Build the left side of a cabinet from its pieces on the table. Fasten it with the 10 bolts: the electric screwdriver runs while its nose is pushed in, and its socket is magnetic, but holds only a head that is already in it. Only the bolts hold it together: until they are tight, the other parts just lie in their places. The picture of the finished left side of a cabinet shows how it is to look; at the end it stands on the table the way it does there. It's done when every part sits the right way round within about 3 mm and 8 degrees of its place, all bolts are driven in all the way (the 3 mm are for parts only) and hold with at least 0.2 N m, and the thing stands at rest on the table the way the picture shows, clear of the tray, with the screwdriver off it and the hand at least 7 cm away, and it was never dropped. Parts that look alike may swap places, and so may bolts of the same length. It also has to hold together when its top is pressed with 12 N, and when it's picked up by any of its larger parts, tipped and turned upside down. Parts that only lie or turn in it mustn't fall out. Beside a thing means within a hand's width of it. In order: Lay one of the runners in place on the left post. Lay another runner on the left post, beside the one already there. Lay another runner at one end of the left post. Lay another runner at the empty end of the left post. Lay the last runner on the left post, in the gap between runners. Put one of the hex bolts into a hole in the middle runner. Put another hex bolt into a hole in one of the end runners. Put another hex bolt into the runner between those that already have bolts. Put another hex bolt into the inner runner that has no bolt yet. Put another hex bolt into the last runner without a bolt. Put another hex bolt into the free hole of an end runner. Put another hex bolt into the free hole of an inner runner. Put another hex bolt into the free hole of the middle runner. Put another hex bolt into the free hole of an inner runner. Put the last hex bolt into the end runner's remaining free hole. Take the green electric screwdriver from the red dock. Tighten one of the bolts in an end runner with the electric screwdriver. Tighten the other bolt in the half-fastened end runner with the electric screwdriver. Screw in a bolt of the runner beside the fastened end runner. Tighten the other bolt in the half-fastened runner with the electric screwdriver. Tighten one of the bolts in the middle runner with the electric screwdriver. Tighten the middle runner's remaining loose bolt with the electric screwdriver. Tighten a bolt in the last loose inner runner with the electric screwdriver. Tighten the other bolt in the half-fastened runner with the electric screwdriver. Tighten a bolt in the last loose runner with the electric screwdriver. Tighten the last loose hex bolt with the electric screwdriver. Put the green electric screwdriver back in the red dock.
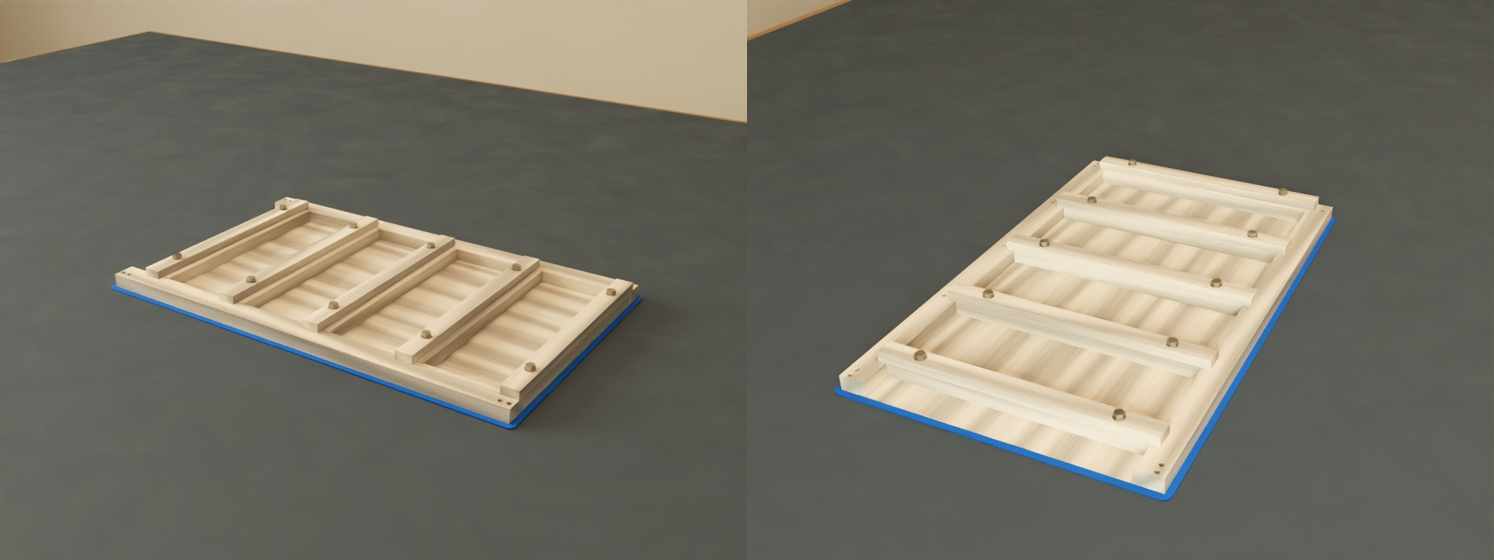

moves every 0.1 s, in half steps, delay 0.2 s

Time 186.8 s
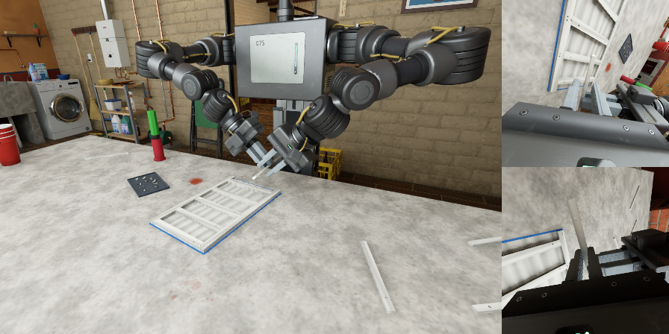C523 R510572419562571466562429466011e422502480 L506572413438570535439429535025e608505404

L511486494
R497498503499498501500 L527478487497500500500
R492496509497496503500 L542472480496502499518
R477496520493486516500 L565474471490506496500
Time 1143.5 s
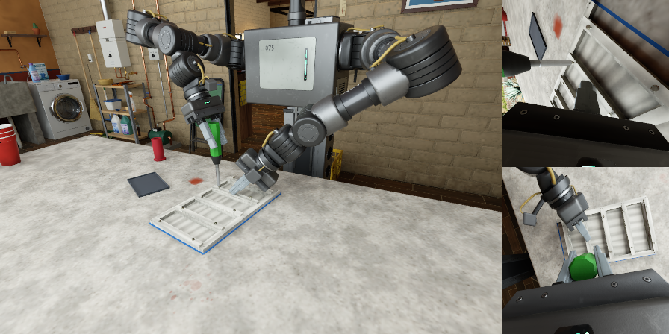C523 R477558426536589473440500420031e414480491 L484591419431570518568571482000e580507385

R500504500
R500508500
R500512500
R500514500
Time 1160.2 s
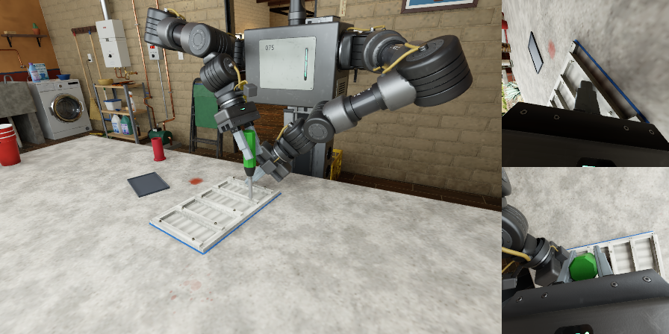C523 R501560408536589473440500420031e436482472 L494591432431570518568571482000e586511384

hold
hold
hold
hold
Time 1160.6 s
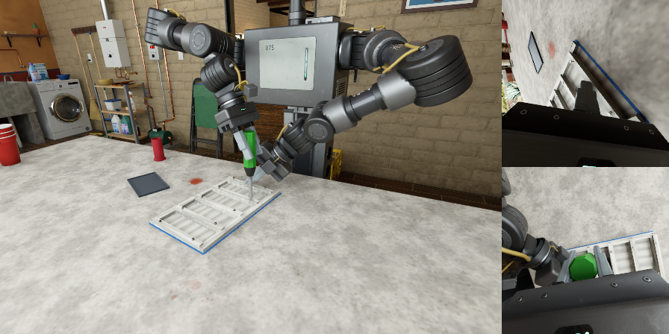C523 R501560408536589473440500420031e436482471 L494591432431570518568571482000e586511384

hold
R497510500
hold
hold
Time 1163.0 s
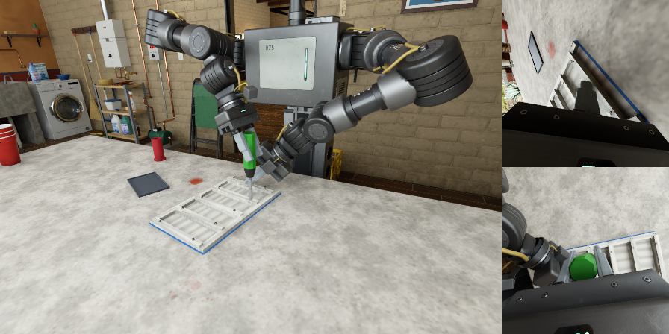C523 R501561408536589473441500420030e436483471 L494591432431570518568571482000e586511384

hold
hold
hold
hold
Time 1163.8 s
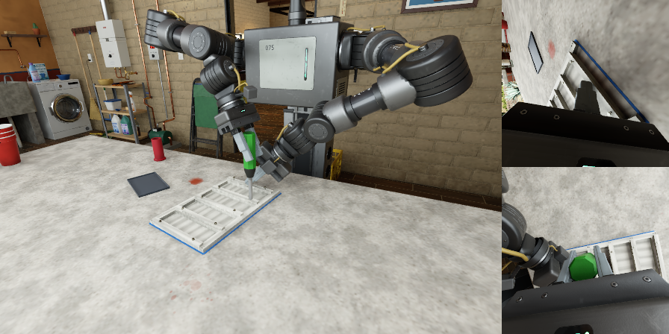C523 R501561408536589473440500420030e436483472 L494591432431570518568571482000e586511384

hold
hold
hold
hold
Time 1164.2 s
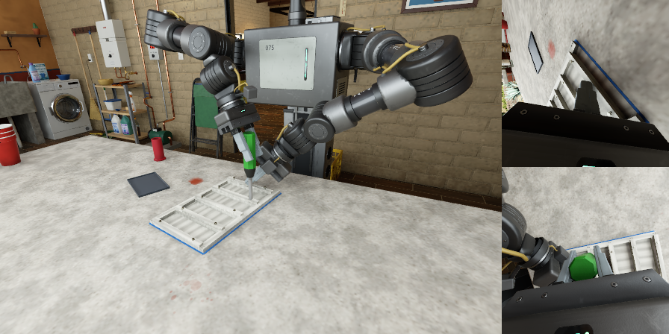C523 R501561408536589473440500420030e436483472 L494591432431570518568571482000e586511384

hold
hold
hold
hold
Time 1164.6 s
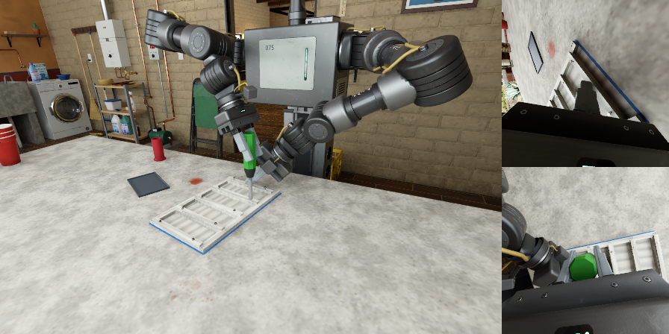C523 R501561408536589473440500420030e436483472 L494591432431570518568571482000e586511384

hold
hold
hold
hold
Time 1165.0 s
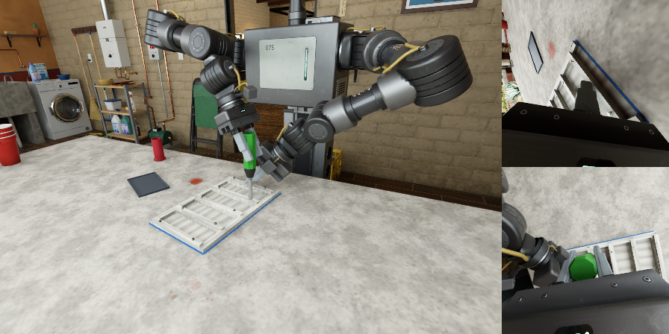C523 R501561408536589473440500420030e436483472 L494591432431570518568571482000e586511384

hold
hold
hold
hold
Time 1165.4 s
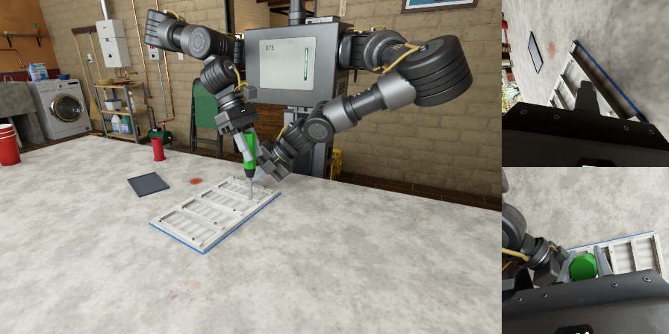C523 R501561408536589473440500420030e436483472 L494591432431570518568571482000e586511384

hold
hold
hold
hold
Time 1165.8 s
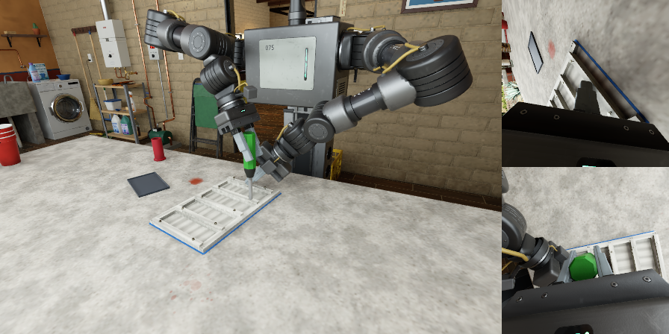C523 R501561408536589473440500420030e436483472 L494591432431570518568571482000e586511384

hold
hold
hold
hold
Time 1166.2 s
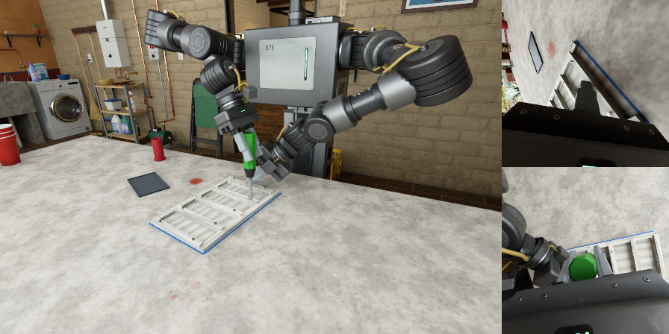C523 R501561408536589473440500420030e436483472 L494591432431570518568571482000e586511384

hold
hold
hold
hold
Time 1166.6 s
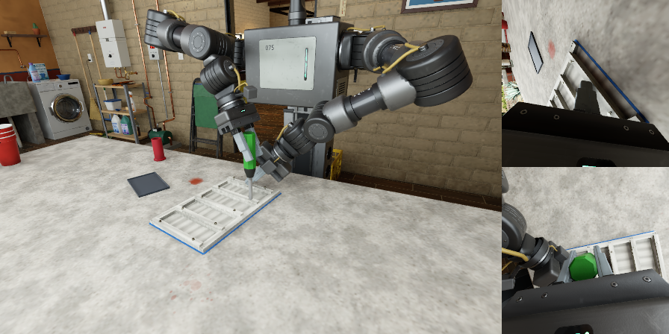C523 R501561408536589473440500420030e436483472 L494591432431570518568571482000e586511384

hold
hold
hold
hold
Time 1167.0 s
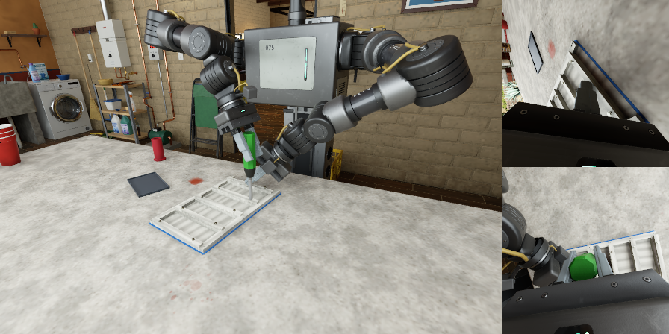C523 R501561408536589473440500420030e436483472 L494591432431570518568571482000e586511384

hold
hold
hold
hold
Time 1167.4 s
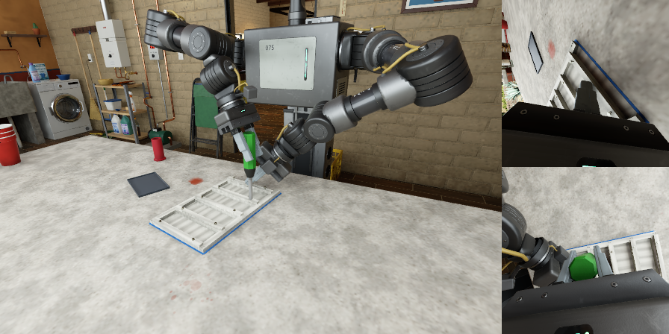C523 R501561408536589473440500420030e436483472 L494591432431570518568571482000e586511384

hold
hold
hold
hold
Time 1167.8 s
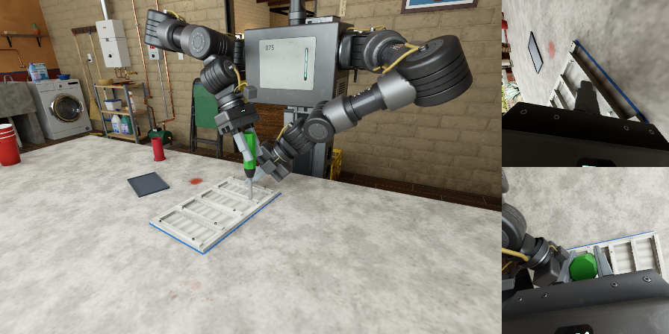C523 R501561408536589473440500420030e436483472 L494591432431570518568571482000e586511384

hold
hold
hold
hold
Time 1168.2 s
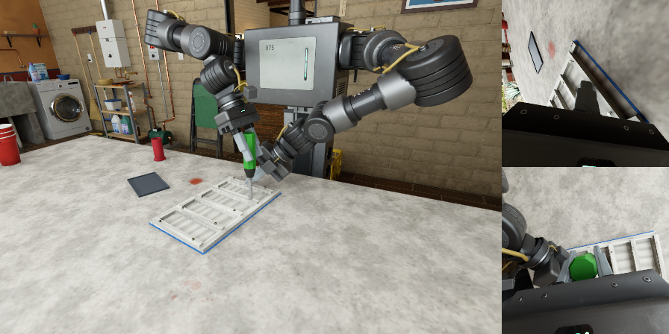C523 R501561408536589473440500420030e436483472 L494591432431570518568571482000e586511384

hold
hold
hold
hold
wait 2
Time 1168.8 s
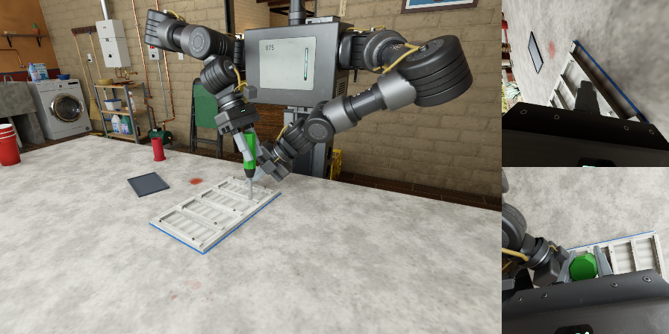C523 R501561408536589473440500420030e436483472 L494591432431570518568571482000e586511384

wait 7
R497504500
R497498500
R499488501
R497480503e501480504
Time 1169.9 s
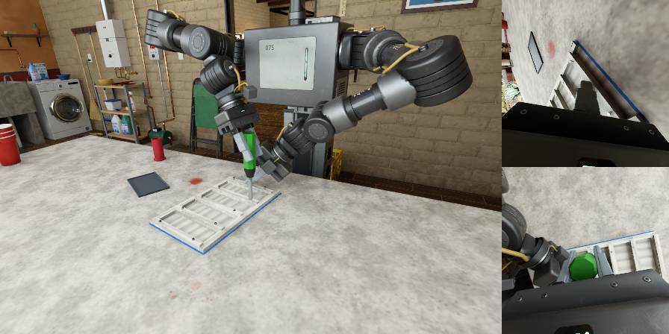C523 R501561408536589473440500420030e436483472 L494591432431570518568571482000e586511384

R493470507
R485470518
R466480540
R451492561
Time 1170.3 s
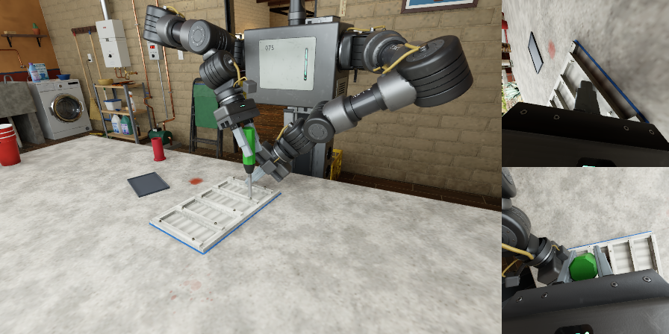C523 R501557408536589473440500420030e436480473 L494591432431570519568571482000e586511384

R448498584e431490558
R458498596
R469496599
R478498591
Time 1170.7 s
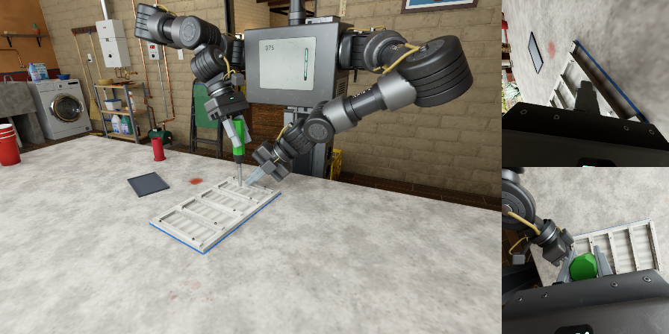C523 R493555420536589472440499420030e425478481 L494591432432570519568571482000e586511384

R486498568
R493500544
R497500520
hold
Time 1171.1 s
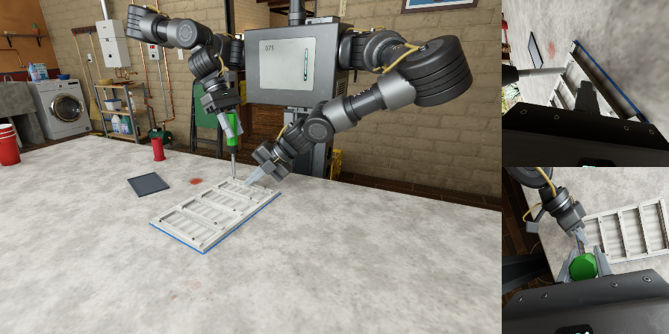C523 R488554437536589472440499420030e415477492 L494591432432571518568571482000e586511384

hold
hold
hold
hold
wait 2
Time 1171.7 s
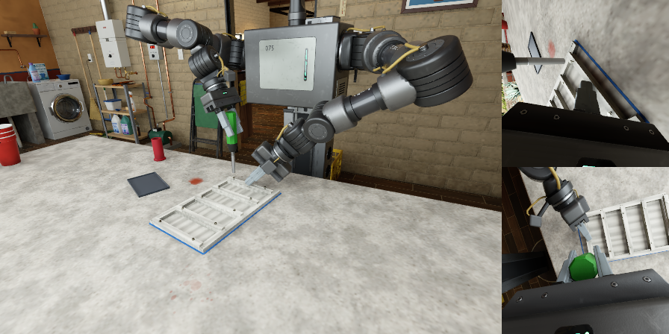C523 R488554440536589473440500420030e414477493 L494591432431570519568571482000e586511384

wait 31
R496506499
R494514497e497506500
R496518499
R499516499
R499512501
R497506500
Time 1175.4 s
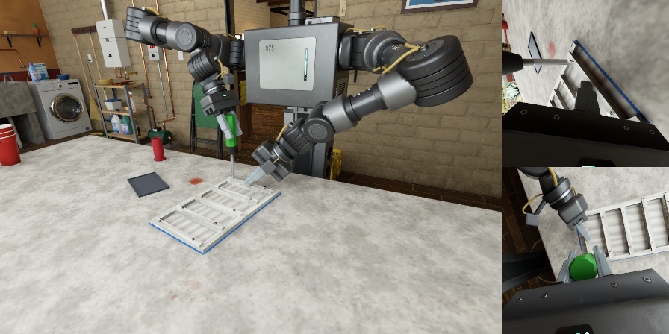C523 R487557440536589473440500420030e414478493 L494591432431570519568571482000e586511384

R497502500
R500502500500500500500
R501502499
hold
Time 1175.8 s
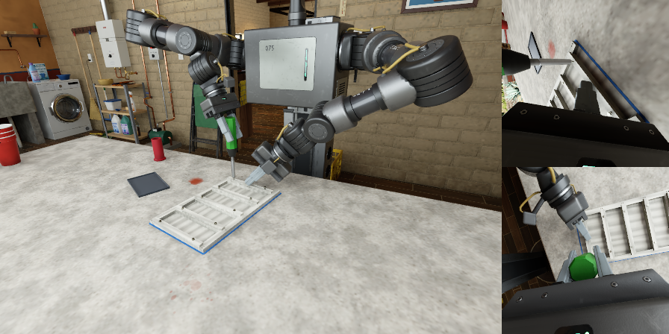C523 R487558440536589473440500420030e413479493 L494591432431570518568571482000e586511384

R501502499
hold
R501506499
R500510500
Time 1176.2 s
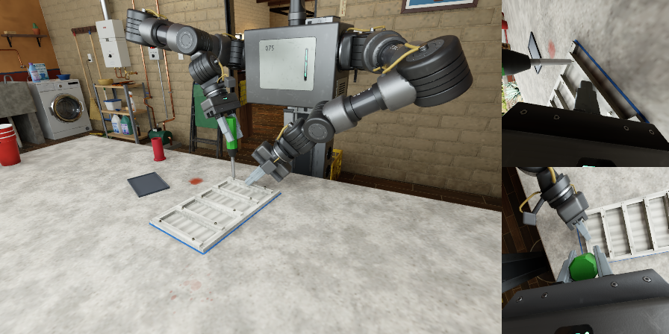C523 R488558440536589473440500420030e414479492 L494591432431570518568571482000e586511384

R499512499
R499514499
hold
hold
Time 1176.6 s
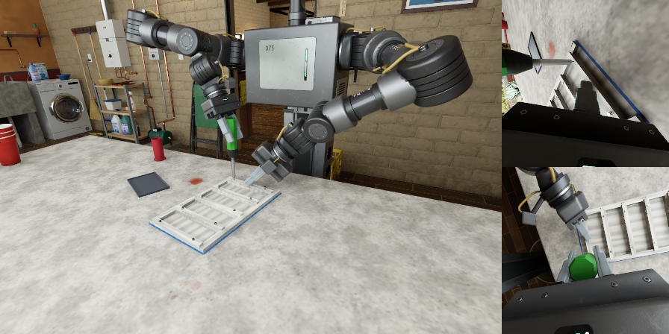C523 R488559440536589473440500420030e414480492 L494591432431570518568571482000e586511384

R499508499
hold
R497510500
hold
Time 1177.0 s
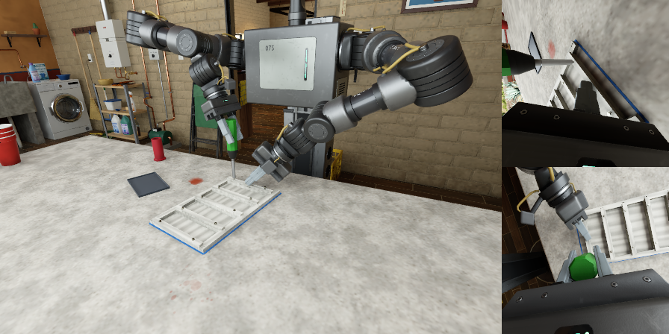C523 R488560440536589473440500420031e414480492 L494591432431570518568571482000e586511384

hold
R499508499
hold
L497508500
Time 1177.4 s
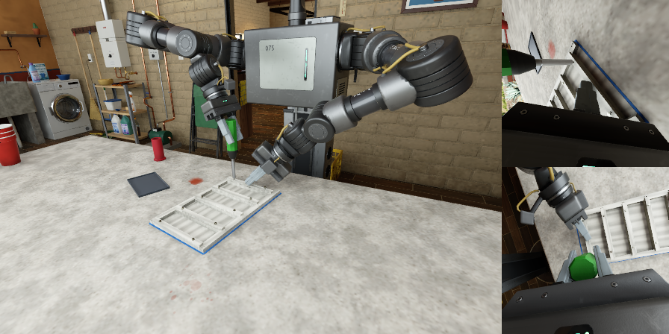C523 R488560440536589473440500420031e413481492 L494591433431570518568571482000e586511384

hold
hold
hold
hold
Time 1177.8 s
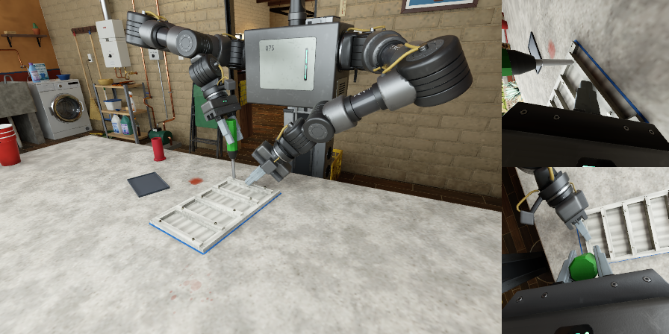C523 R488560440536589473440500420031e413481492 L494591433431570518568571482000e586511384

hold
hold
R497508500
hold
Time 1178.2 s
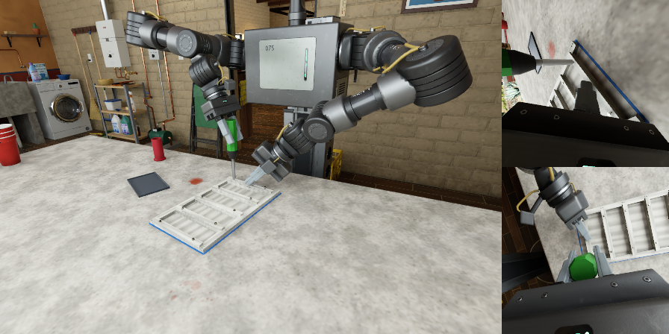C523 R488560440536589473440500420031e413481492 L494591433431570518568571482000e586511384

R499508499
hold
R499508499
hold
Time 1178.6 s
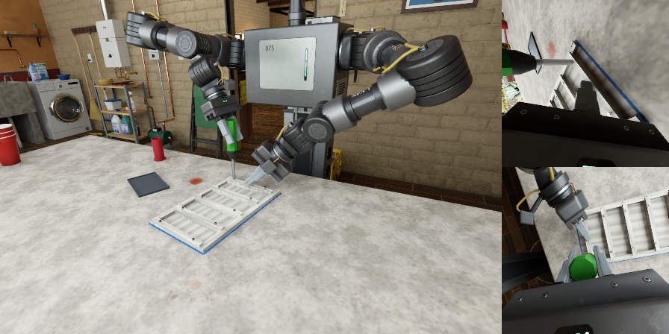C523 R488560440536589473440500420031e413481492 L494591433432571518568571482000e586511384

R497510500
hold
hold
hold
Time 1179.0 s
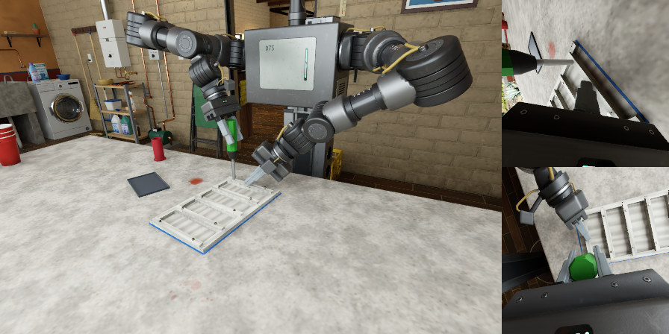C523 R488560440536589473440500420031e413481492 L494591433431570518568571482000e586511384

hold
R499508499
hold
hold
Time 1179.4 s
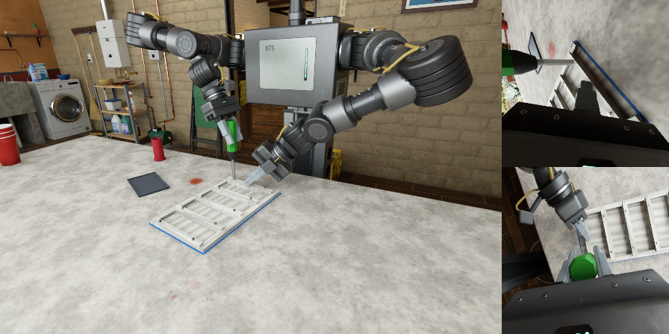C523 R488560440536589473440500420030e413481492 L494591433432570519568571482000e586511384

R499510499
hold
hold
hold
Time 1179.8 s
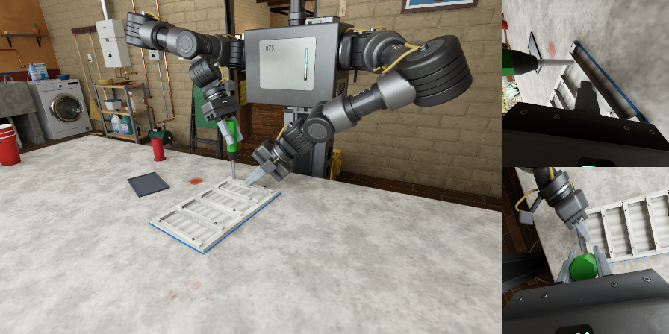C523 R488560440536589473440500420030e413481492 L494591433432571518568571482000e586511384

R497510500
hold
hold
hold
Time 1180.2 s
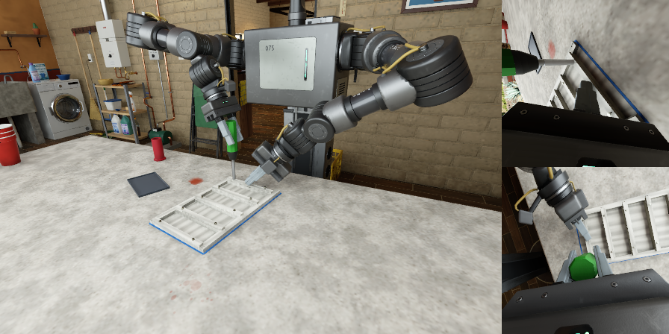C523 R488561440536589473440500420030e413481492 L494591433431570518568571482000e586511384

R499510499
hold
hold
hold
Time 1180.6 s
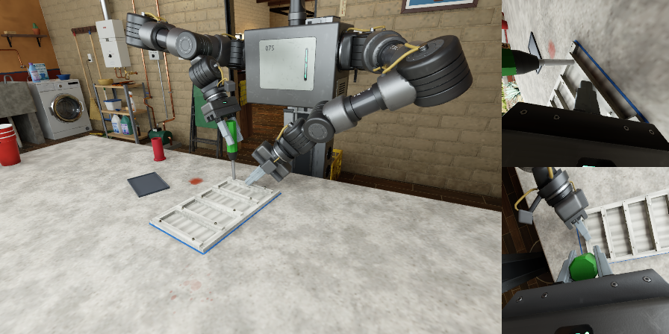C523 R488561440536589473440500420030e413482492 L494591433431570518568571482000e586511384

hold
hold
hold
hold
